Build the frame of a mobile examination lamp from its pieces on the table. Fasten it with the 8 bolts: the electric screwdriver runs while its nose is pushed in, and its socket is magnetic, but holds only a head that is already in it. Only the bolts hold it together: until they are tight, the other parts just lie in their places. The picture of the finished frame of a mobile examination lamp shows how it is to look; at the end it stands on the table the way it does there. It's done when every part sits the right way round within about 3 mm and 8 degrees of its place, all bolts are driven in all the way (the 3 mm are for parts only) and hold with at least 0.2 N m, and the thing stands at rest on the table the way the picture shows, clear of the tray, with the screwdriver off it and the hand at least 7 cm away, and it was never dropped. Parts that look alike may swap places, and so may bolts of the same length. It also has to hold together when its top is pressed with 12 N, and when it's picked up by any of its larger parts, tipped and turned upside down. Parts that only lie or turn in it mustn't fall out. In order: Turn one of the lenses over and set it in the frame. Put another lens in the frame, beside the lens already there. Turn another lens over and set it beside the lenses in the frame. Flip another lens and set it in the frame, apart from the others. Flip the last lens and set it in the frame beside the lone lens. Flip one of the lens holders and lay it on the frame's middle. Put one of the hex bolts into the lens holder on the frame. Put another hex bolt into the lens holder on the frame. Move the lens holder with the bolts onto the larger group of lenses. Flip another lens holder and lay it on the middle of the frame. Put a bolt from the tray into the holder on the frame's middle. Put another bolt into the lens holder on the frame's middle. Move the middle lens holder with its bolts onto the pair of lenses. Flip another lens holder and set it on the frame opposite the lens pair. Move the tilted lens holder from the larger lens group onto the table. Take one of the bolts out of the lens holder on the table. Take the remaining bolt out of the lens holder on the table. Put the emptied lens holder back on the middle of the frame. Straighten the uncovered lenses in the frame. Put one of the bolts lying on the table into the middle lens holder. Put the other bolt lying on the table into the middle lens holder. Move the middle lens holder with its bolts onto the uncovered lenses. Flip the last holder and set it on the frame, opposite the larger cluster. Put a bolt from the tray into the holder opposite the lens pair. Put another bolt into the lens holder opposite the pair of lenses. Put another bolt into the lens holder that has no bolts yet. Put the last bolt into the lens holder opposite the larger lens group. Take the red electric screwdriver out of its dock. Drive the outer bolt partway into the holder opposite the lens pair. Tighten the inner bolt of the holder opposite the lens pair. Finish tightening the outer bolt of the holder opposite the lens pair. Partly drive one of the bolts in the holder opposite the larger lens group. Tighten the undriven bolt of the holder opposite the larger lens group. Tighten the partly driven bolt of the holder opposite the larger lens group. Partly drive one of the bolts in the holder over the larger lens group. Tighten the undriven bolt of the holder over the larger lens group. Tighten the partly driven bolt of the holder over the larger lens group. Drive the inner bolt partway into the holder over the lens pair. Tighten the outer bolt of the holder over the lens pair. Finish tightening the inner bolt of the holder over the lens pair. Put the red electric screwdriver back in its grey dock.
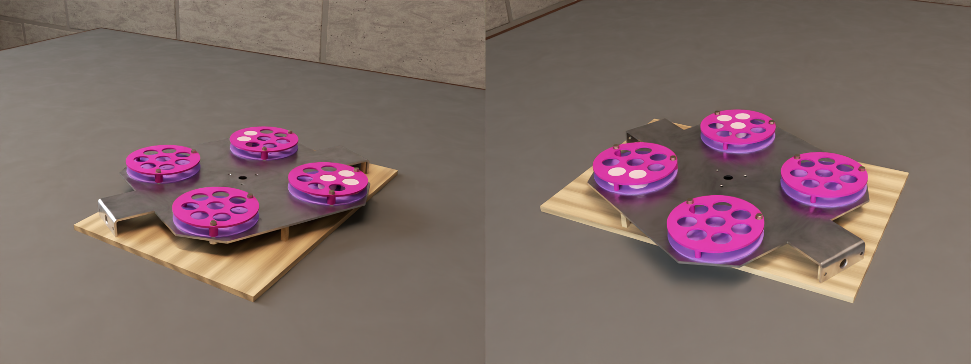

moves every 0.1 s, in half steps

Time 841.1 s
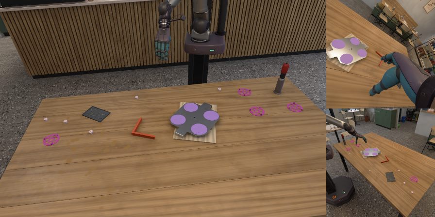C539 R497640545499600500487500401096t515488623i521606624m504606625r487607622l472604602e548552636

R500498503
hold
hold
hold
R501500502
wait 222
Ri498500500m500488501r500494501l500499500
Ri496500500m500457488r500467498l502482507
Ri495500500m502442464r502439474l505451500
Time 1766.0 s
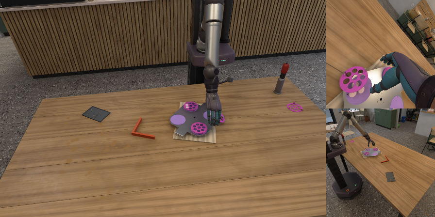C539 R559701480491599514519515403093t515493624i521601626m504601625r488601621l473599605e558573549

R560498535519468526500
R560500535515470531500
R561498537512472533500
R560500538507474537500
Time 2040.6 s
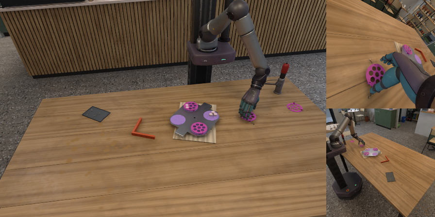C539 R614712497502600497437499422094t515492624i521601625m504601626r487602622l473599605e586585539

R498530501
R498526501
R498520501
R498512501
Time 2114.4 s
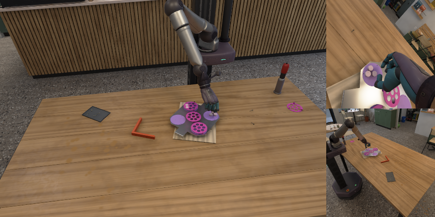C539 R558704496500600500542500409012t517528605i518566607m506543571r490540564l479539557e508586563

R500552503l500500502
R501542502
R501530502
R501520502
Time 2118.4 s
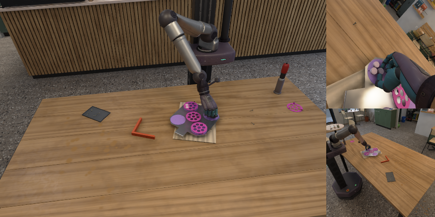C539 R558715496500600500542500409008t517530606i518562608m506543574r490540566l479539560e501598560

Rt501503499
Rm500500497r500500497l501500497
Rm500500497r500500497
Rm500500497r500500497l500500498
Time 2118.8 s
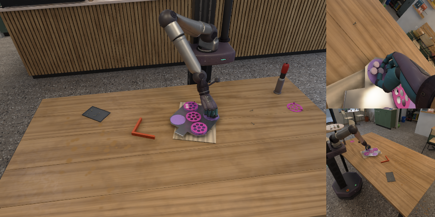C539 R558715496500600500542500409006t518531606i518562608m506543570r490540562l479539556e501598560

Rm500500497r500500497l500501498
Rm500500497r500501498
Rm500501498l500501499
Rr500501499l500501499
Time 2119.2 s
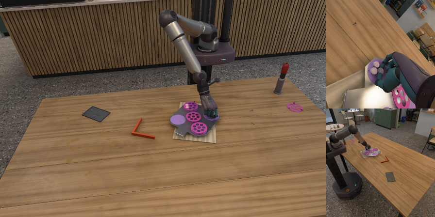C539 R558715496500600500542500409006t518532606i519561608m507543566r490541559l479540554e501598560

hold
hold
hold
Rt499502499i500495498
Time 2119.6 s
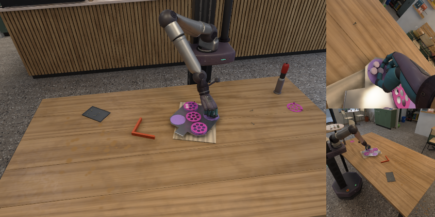C539 R558716496500600500542500409006t518532606i519561608m506544566r490542558l479541553e501598560

Rt499503499i500494498m500500499r499501499l499500499
Rm500500498
Rr500501498l500501499
Rt501504498m500501498l500501499
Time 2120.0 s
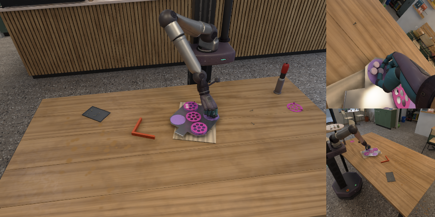C539 R558715496500600500542500409006t517532606i518561608m506544564r489543557l478541552e501598560

Ri501494498
Rl500500499
Rt500504498
Ri501494497
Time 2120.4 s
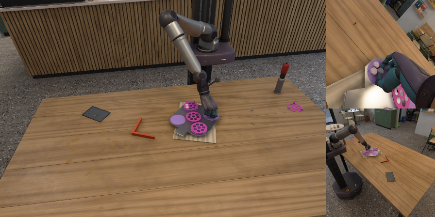C539 R558715496500600500542500409006t518532606i518560608m506545563r490543556l478542551e501598560

hold
hold
hold
hold
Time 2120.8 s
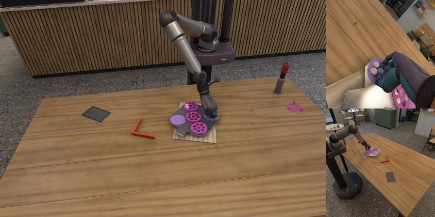C539 R558715496500600500542500409005t517533606i518561608m506545563r490543556l478542551e501598560

hold
Rt501502499i501496499
Rt500501500i500499500
Rt500498500i500502500
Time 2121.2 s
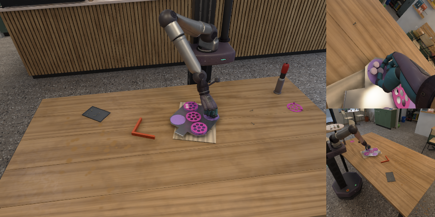C539 R558715496500600500542500409005t518533606i518560608m506545563r490543556l478542551e501598560

Rt499496500i499504500
Rt499492500i499509500m500499502r500499501l500499501
Ri499509500m500499505r500499505l500499504
Ri499508500m500500506r500499505l501498505
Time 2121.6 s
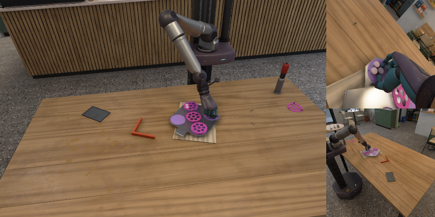C539 R558715496500600500542500409014t517527606i517566608m506545564r490542557l478541552e501598560

Ri499505500m500500506r500499505l501498505
Rm500500505r500499505l500499504
Rm500499504r500499504l500500503
Rm500499503l500500502
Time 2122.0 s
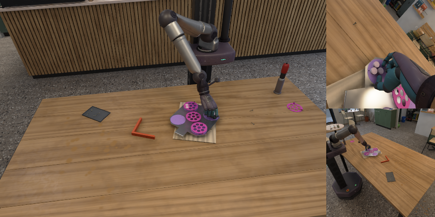C539 R558715496500600500542500409019t517525606i517572607m506544572r490541564l479539558e501598560

Ri500499500r500500501
Rr500500501
Ri500498500
hold
Ri500498500
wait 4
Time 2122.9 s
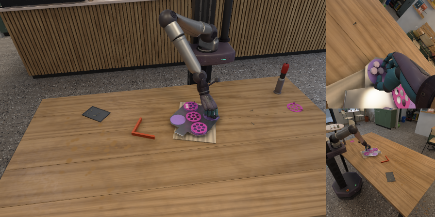C539 R558716496500600500542500409017t517525606i517569607m506543574r490540566l479539559e501598560

Rt501504500i501496500
hold
Ri501496500
Rt500502500i500496500
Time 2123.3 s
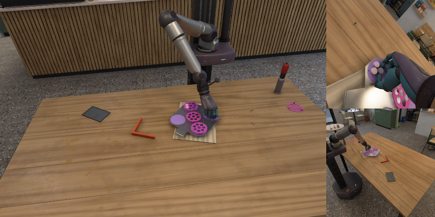C539 R558716496500600500542500409011t517528606i518565607m506543574r490540566l479539559e501598560

Rt500502500i500496500
Rt500502500i500496500
Rt500503500i500501500
Rt500499500i500499500
Rt500501499i500497499m500500498r500500498l500500499
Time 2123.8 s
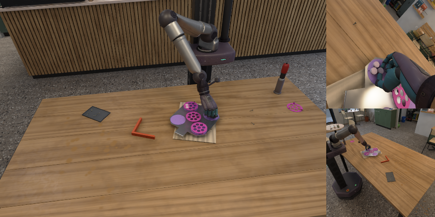C539 R558715496500600500542500409007t517531606i518563608m506543574r490540566l479539559e501598560

Rt501502499i501496499m500500497r500500497l500500497
Ri501496499m500500497r500500497
Rm500500497r500500497l500500497
Rt500503499m500500497r500500497
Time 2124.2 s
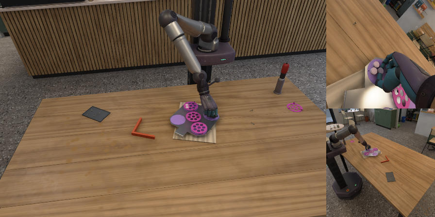C539 R558715496500600500542500409006t518531606i518562608m507543570r490540563l479539556e501598560

Rm500500497r500500497l500501498
Ri500496498m500500497l500501498
Rt500502499r500501498
Ri501495498m500501498l500501499
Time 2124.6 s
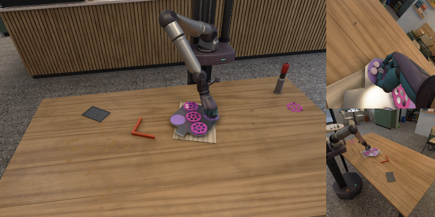C539 R558715496500600500542500409006t518532606i518562608m507543567r490541559l479540554e501598560

Rt500503499
Rr500501499
hold
hold
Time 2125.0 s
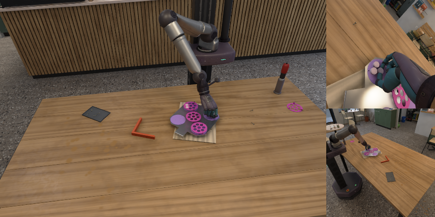C539 R558715496500600500542500409006t518532606i518561608m507544565r490542558l479541553e501598560

hold
Rt501504498i501495498m500500499l500500499
R501498502r500500499
Ri501494498m500500498l500501499
